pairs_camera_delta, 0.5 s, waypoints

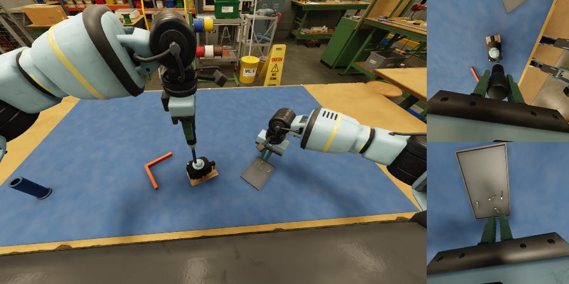R 232 64 640, 0 64 76, -79 -47 39, 10. L -66 -33 393, 0 64 77, 8 76 -64, 35. Base. Head -4 50. Camera 1342, 0 -64 -77

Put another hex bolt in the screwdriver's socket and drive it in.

R: position x=+0 y=+23 z=+28 rotation rx=+0.0 ry=-0.7 rz=-0.8 | L: position x=+0 y=+0 z=-1 grip=-35 | base forward=+0 left=+0 turn_left=+0.0
